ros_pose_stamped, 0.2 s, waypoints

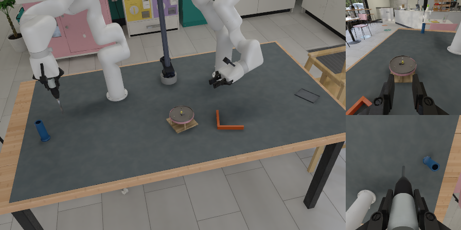R 342 -588 327, 0 0 -100, 1 -100 0, 34. L 346 182 180, 25 -95 -21, -97 -25 -1, 30. Camera 1552 -257 1082, -74 13 -66, 22 97 -6
right_pose: {position: {x: 0.3420, y: -0.5877, z: 0.3275}, orientation: {x: -1.000, y: -0.004, z: 0.001, w: 0.001}}
right_gripper: {position: 0.0336}
left_pose: {position: {x: 0.3458, y: 0.1824, z: 0.1800}, orientation: {x: 0.614, y: -0.477, z: 0.498, w: 0.383}}
left_gripper: {position: 0.0300}

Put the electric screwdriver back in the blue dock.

right_pose: {position: {x: 0.3338, y: -0.6421, z: 0.3265}, orientation: {x: -1.000, y: -0.004, z: 0.000, w: 0.000}}
right_gripper: {position: 0.0000}
